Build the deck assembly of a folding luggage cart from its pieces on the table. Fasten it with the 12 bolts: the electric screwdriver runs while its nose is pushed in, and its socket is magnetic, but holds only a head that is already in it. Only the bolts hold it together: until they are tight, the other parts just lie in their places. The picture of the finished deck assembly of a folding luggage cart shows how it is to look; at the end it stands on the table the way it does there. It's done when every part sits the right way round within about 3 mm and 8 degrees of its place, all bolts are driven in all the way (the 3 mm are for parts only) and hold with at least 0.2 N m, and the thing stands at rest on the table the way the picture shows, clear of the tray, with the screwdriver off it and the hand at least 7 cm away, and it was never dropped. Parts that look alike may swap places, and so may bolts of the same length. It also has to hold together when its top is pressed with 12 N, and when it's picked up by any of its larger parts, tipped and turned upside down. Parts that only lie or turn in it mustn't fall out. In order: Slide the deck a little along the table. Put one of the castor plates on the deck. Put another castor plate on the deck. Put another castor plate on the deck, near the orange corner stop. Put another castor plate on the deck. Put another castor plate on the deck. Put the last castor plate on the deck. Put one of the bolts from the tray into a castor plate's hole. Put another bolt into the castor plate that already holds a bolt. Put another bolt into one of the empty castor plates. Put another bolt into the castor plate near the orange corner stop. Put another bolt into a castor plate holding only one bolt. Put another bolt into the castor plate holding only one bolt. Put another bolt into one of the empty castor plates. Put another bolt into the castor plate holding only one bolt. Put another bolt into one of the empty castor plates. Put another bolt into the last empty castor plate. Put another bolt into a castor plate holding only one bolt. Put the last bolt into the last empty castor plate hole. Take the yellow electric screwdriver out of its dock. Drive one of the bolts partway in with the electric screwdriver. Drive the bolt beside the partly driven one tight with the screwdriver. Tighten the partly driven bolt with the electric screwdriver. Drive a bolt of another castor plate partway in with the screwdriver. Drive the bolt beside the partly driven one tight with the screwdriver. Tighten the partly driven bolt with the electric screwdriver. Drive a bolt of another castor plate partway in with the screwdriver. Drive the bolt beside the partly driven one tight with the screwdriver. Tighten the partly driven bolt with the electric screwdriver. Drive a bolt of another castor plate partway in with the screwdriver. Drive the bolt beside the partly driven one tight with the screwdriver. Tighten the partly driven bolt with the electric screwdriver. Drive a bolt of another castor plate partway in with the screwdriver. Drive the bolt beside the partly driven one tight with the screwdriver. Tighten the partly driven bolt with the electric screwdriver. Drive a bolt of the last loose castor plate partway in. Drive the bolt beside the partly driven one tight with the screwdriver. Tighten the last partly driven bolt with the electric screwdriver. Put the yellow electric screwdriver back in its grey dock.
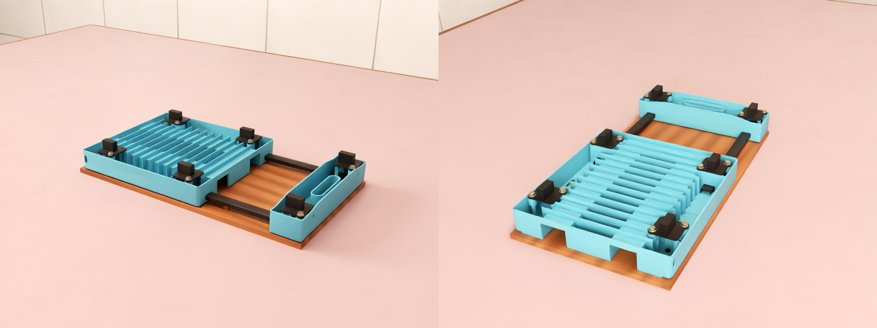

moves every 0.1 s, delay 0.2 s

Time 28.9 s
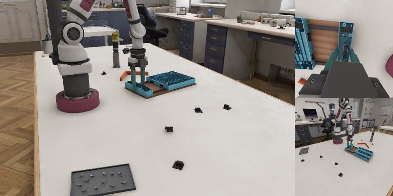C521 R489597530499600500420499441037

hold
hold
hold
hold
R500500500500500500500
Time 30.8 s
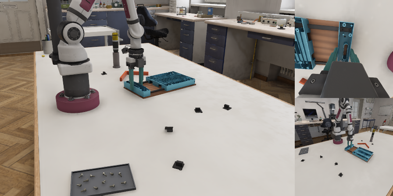C521 R487597531499600500418499443037

hold
hold
hold
hold
hold
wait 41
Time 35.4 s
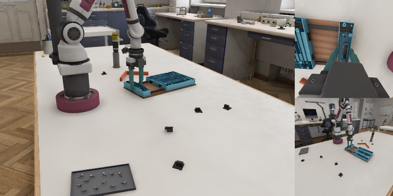C521 R487597531499600500418499443037

hold
hold
hold
hold
hold
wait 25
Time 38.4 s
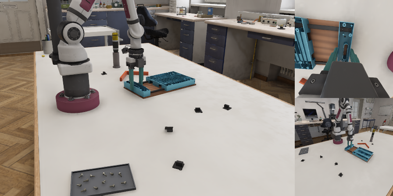C521 R487597531498600500418499443037

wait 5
R500500500500500500521
hold
hold
hold
R500499500
R502491500
R506481499500501500495
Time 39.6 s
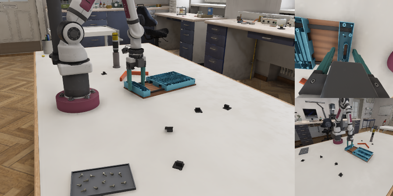C521 R487597531499600500418499443058

R520479495500505500500
R535485490500509500491
R544491482500510500500
R545495476500511500496
R544496472499511499500
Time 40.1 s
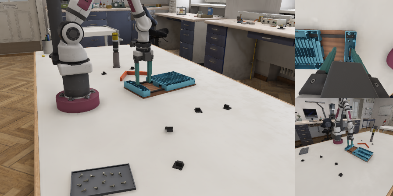C521 R497589528498600501413499450049

R544497470499511499500
R543497468499510499500
R542497468499510499497
R542498466499511499500
R541499465499511499500
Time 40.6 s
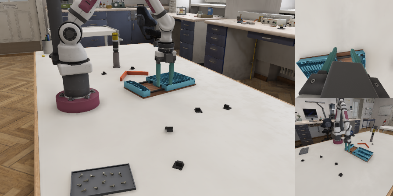C521 R520587513498600502405499467042

R538499462499510499500
R535500459499510499500
R532501457499509499500
R528502456499509499500
R522506461499508499500
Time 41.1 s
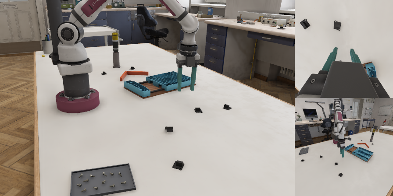C521 R539586494498600502401499486042

R516512470499506499500
R509517482
R504518493499501499500
R501512498
R500505500
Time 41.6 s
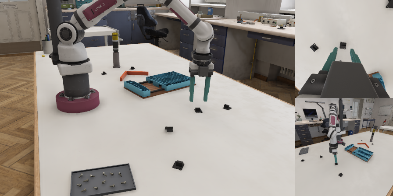C521 R548592479499600502400499495042

R500501500
hold
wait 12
R500501500500500500497
R500507500500501500500
R500513500
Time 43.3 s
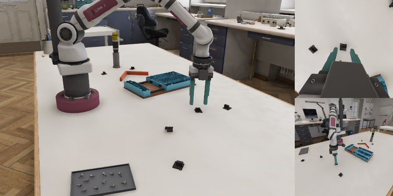C521 R548594479499600502400499496042

R500515500500501500497
R500513500
R500508500500500499497
hold
R500500500500500500497
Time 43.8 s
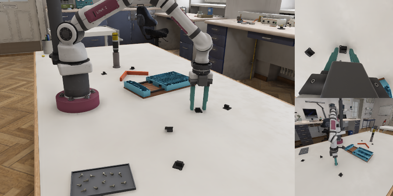C521 R548600479499600502400499497033

hold
R500500500500500500497
hold
R500500500500500500497
hold
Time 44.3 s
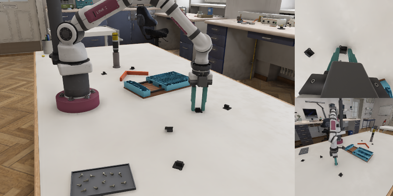C521 R548600479500600502400500497027

R500500500500500500497
hold
R500500500500500500497
hold
R500500500500500500497
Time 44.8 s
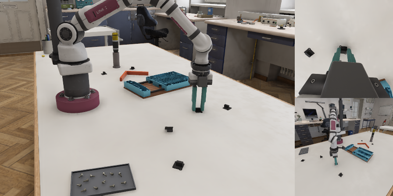C521 R548600479500600502400500497018

hold
R500500500500500500497
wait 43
R499492502500498500500
R498481504500494500500
R496479510500483500500
R492485518500470500500
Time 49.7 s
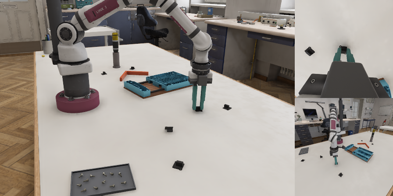C521 R548598480500600502400500495017

R490491523500462501500
R489493525500460501500
R489494525500459501500
R489494525500459501500
R490495525500460500500
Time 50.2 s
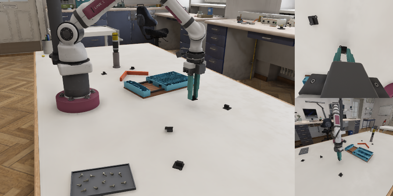C521 R543591490499600501420500440017

R490495524501460500500
R489495524501460501500
R490496524500460501500
R490496525500460501500
R490496525500460501500
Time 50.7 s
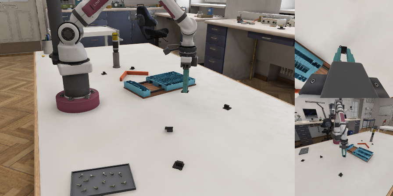C521 R538588502499600500481500402017

R490497524500459500500
R490498524501459500500
R489498524501460501500
R490498524500460501500
R489498524500460500500
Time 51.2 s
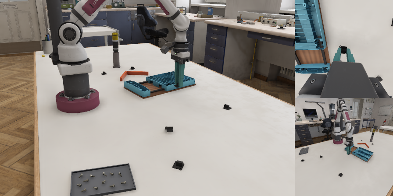C521 R533587515500600499552499415017

R489499524501460500500
R490499524501460501500
R490500524500460501500
R490500524500460500500
R490500523501460500500
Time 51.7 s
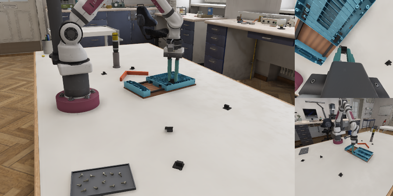C521 R528586528500600499596500471017

R490500523501460500500
R490500524500460500500
R492502520500466500500
R494506514501476501500
R497506507501487501500
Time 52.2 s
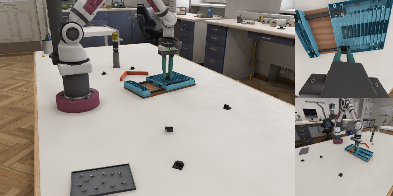C521 R522586540501600499591500542017

R499503503500495500500
hold
hold
R500500500501500500500
hold
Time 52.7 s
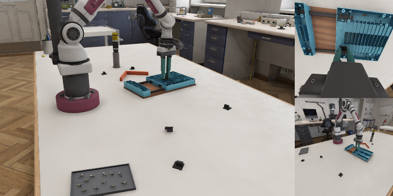C521 R521588543501600499582500557017

hold
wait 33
R503501494
R508502487
R510505486
R508507489
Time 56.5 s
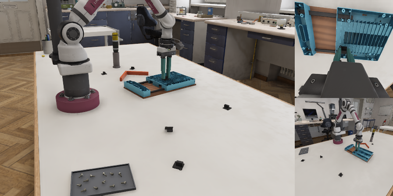C521 R522588542501600500582499557017

R505506493
R502503497
hold
R500500500499501500500
hold
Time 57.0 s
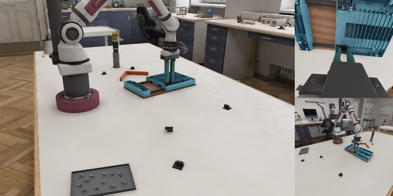C521 R525591537501600500582499557017

hold
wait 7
R500501500
R500502500
hold
hold
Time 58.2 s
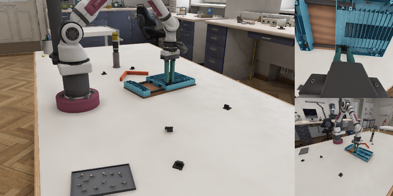C521 R525591537501600499582500557017

R500501499
hold
R500502500
hold
hold
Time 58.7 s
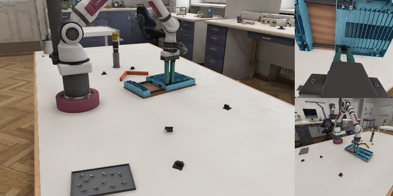C521 R525592537501600499582500557017

hold
hold
hold
hold
hold
hold
hold
hold
hold
R500501500
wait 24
R500502500500500500510
hold
R500501500
hold
hold
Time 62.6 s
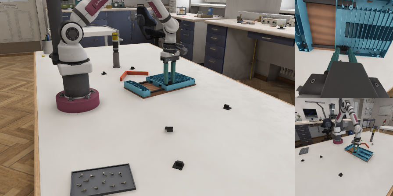C521 R525593537501600499582500557027

R500496500
R500491500
R504487496501503500505
R510486490501508500506
R521490479501517501500
R531495470502526501506
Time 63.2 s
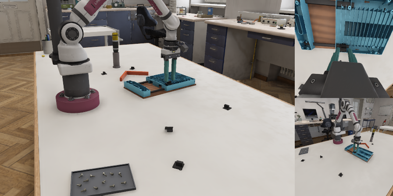C521 R526588536501600500584499554027

R537500464503531501500
R539501462502532500503
R539502462502531500500
R539502462502531499500
R539503462502531499500
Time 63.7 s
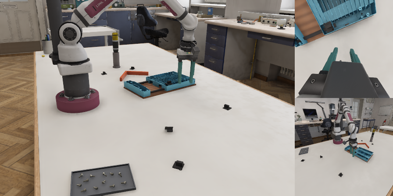C521 R541587521500600504599500514040

R540503462502531498500
R540504462502530498500
R540504462502529498504
R540505462502528497500
R539506463502527497500
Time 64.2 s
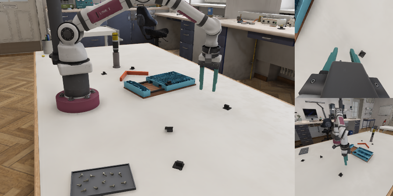C521 R563588499503600508589501455040

R530510472501521497500
R518514483500513498500
R510512492500506498500
hold
R502502500500500499503
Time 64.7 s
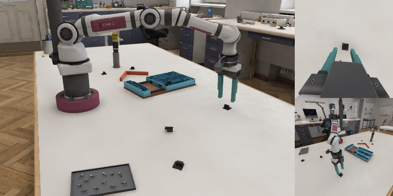C521 R577593485509599509568501427044

hold
hold
R500499500500500500496
R500499500500500500497
hold
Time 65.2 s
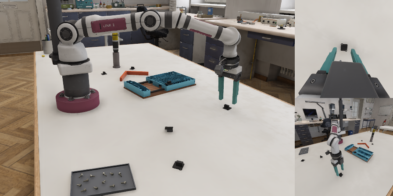C521 R578594485510599509568500426047

R500500500500500500497
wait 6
R500500500500500500503
hold
hold
R500500500500500500497
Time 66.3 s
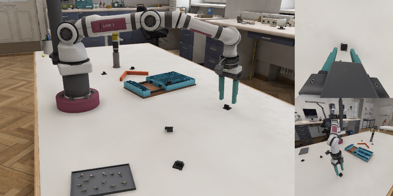C521 R578593485510599509568500426043

hold
hold
hold
hold
R500503501500500500497
R501510502500499500500
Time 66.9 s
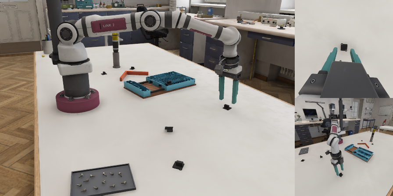C521 R578593485510599509568500426043

R501515503500499500497
R500516502
R500512501500500499497
hold
R501501500500500500497
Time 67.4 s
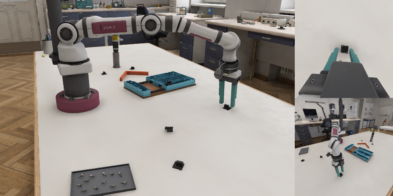C521 R578599486509599509568500427037

hold
hold
R500500500
R500500500499500500497
hold
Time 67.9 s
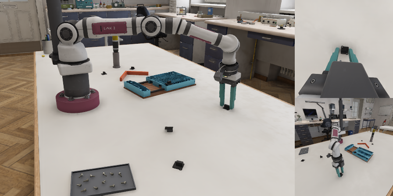C521 R578600486510599509568500427031

R500500500500500500497
hold
R500500500500500500497
hold
R500500500500500500497
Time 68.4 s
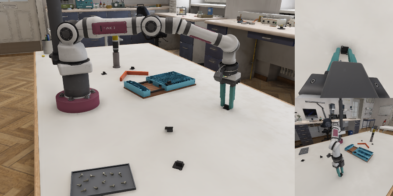C521 R578600486510599508568500427025

hold
R500500500500500500497
hold
R500500500500500500497
hold
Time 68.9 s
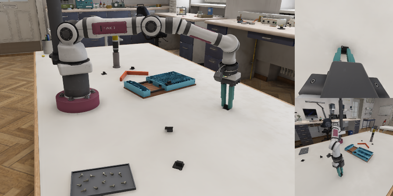C521 R578600486510599508568500427018

R500500500500500500497
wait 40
R500499500
R499490502500502500500
R497480507500505500500
R493479518500513500500
R489483528500522500500
R486488534500527500500
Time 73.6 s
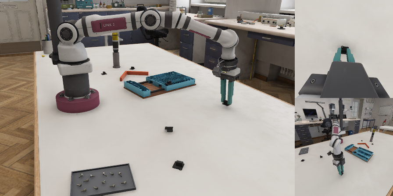C521 R578595488510599508564499423017

R485491536501529500500
R485492536501529501500
R485492536501529501500
R485493537500529500500
R485494538500530500500
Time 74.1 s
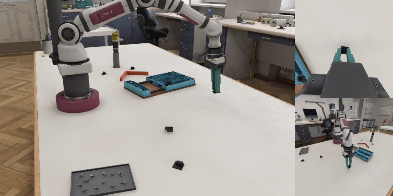C521 R571589506513599502520499402017

R485495538501530501500
R485496538501531501500
R485497538501532500500
R484498540501533500500
R483499543501534500500
